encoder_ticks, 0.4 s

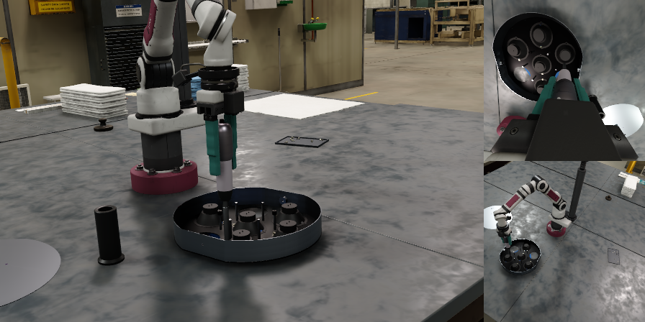R joints 19 35 85 -20 72 -50, 427 -147 163, -1 0 -100, 21 -98 0, 35. Camera 1169 -741 435, -73 63 -27, 66 75 -5
2263,2445,3013,1820,2863,1474,35

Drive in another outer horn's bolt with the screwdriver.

2264,2445,3014,1826,2855,1475,0
